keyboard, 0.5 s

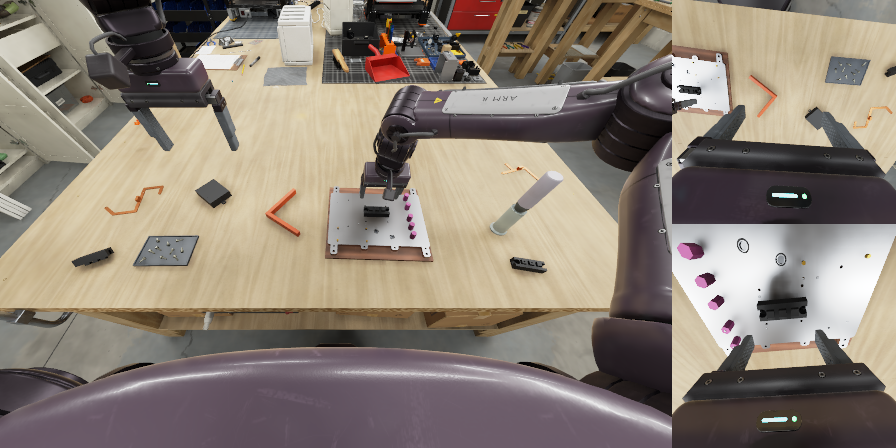R 127 491 448, 0 98 21, -100 -1 3, 88. L -243 244 347, 0 100 0, -100 0 0, 110. Base. Head 0 55. Camera 574, 0 82 57, 100 0 0

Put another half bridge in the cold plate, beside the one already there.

R> r1 w3 i11
